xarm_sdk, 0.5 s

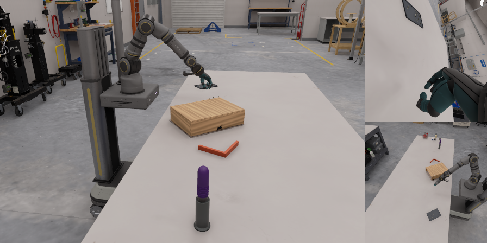R 511 97 90, 31 -26 -92, 57 82 -4, 4, tips 15 28 91, 15 51 92, 6 36 62. Base. Camera 664 -1588 607, -17 90 -40, 98 18 -1
arm.set_servo_cartesian([511.1, 97.1, 90.2, -177.4, 23.5, 146.3])
arm.set_gripper_position(38)
arm.move_thumb(14.9, 27.6, 90.8)
arm.move_index(14.9, 51.1, 91.8)
arm.move_middle(5.6, 36.5, 61.9)
base.move(0.0, 0.0, 0.0)

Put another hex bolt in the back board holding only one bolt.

arm.set_servo_cartesian([498.4, 218.6, 73.1, -177.5, 12.7, 152.8])
arm.move_thumb(14.9, 28.0, 90.8)
arm.move_index(14.8, 51.1, 91.8)
arm.move_middle(5.6, 36.5, 61.5)
base.move(0.0, -0.2, 0.0)
